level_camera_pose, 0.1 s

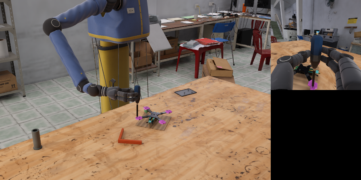R 2 690 1607, 98 2 -22, -22 -3 -98, 28, tips 0 -26 176, 15 24 178, -15 24 178. Base. Camera 893, 0 38 93, 100 0 0
R501672652598502478478497402028t500500500i500500500m500500500 B500500500

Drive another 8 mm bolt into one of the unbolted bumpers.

R500673652598502478478497402013t500524491i500482494m500482494
